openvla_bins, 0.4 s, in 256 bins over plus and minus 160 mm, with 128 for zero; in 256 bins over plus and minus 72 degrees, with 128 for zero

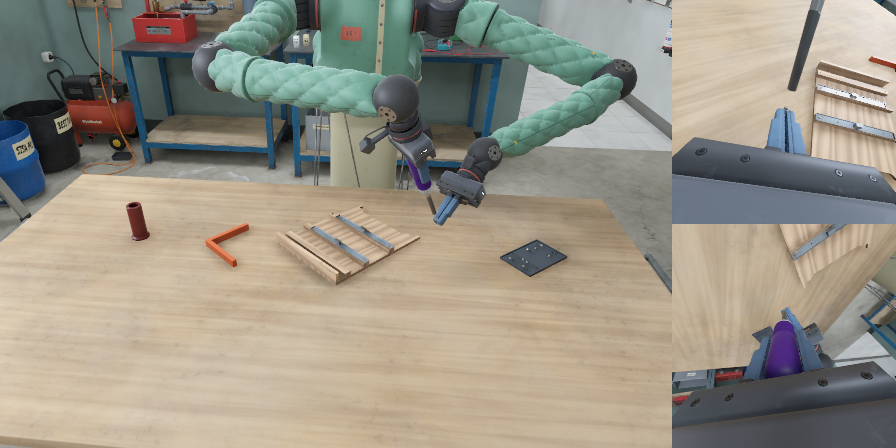R 182 -114 1089, 33 58 75, -44 -61 66, 34. L 257 -12 1237, -59 79 -17, -70 -38 61, 2. Base. Camera 760, 0 -85 -53

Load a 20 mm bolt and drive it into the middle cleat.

133 136 139 128 128 128 0 128 128 128 128 128 128 0 128 128 128
